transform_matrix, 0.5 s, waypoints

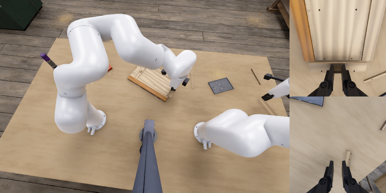R 294 -672 106, 0 0 -100, 59 -81 0, 19. L 311 -135 74, 0 0 -100, 88 -48 0, 17. Camera -100 7 785, 41 5 -91, 12 -99 0
right matrix: 0.808 0.589 0.002 0.294 0.589 -0.808 0.005 -0.672 0.004 -0.003 -1.000 0.106; gripper: 0.019
left matrix: 0.479 0.878 -0.001 0.311 0.878 -0.479 0.002 -0.135 0.001 -0.002 -1.000 0.074; gripper: 0.017

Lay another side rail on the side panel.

right matrix: 0.827 0.563 0.000 0.247 0.563 -0.827 0.003 -0.758 0.001 -0.002 -1.000 0.102
left matrix: 0.471 0.882 0.000 0.311 0.882 -0.471 -0.002 -0.137 -0.002 0.001 -1.000 0.063; gripper: 0.000
